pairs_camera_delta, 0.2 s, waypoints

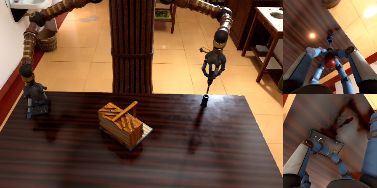R -727 66 1676, -2 75 66, 100 7 -4, 11, tips 0 -16 163, 145 0 158, 0 15 163, -143 0 160. L 464 -127 1576, -1 75 66, -3 -66 75, 28, tips 0 23 178, 23 -1 178, 0 -25 178, -25 0 178. Base. Camera 1982, 2 -75 -66

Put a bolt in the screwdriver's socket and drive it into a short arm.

R: position x=+0 y=+0 z=+1 grip=+1 thumb thumb_x=+0 thumb_y=+0 thumb_z=+0 index index_x=+0 index_y=+0 index_z=+0 middle middle_x=+0 middle_y=+0 middle_z=+0 ring ring_x=-4 ring_y=+0 ring_z=-4 | L: position x=+0 y=-1 z=-1 grip=-15 thumb thumb_x=-2 thumb_y=-26 thumb_z=-16 index index_x=-34 index_y=-2 index_z=-22 middle middle_x=-1 middle_y=+43 middle_z=-32 ring ring_x=+42 ring_y=-3 ring_z=-30 | base forward=+0 left=+0 turn_left=+0.0
